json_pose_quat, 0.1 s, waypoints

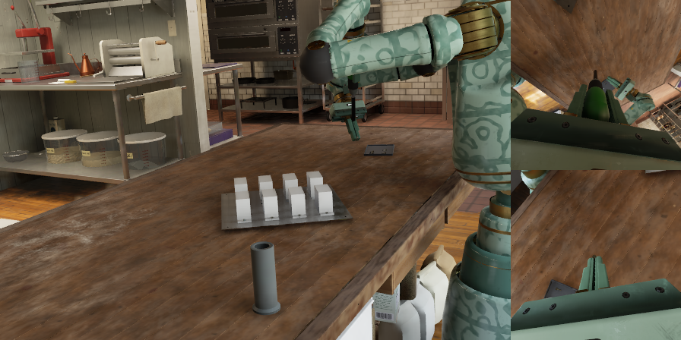R 520 -214 83, -43 42 -80, 70 71 0, 2. L 430 15 310, 20 -42 -89, 77 -50 40, 33. Base. Camera -202 1546 476, 52 -82 -25, -85 -52 -7
{"right": {"position": [0.520, -0.214, 0.083], "rotation": [0.292, -0.361, -0.878, -0.119], "gripper": 0.002}, "left": {"position": [0.430, 0.015, 0.310], "rotation": [0.237, 0.865, 0.441, -0.008], "gripper": 0.033}, "base": [0.000, 0.000, 0.000]}

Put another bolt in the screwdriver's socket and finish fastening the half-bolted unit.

{"right": {"position": [0.527, -0.183, 0.086], "rotation": [0.325, -0.449, -0.812, -0.182], "gripper": 0.000}, "left": {"position": [0.460, -0.052, 0.253], "rotation": [0.296, 0.831, 0.471, -0.001], "gripper": 0.001}, "base": [-0.001, 0.000, 0.000]}
